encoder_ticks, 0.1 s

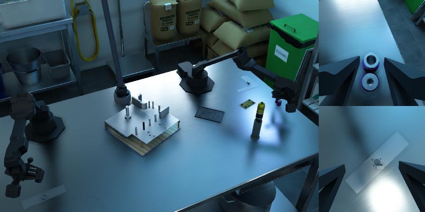R joints -17 38 53 8 109 21, 510 -577 129, -29 22 -93, 60 80 1, 66. L joints -29 53 48 -30 106 -50, 433 794 49, -61 21 -77, 32 95 1, 30. Camera 1635 -504 1308, -71 32 -63, 42 91 -1
1858,2483,2653,2139,3285,2288,66,1713,2651,2591,1703,3252,1483,30

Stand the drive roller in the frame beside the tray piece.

1858,2483,2653,2139,3285,2288,66,1712,2647,2607,1703,3242,1486,30
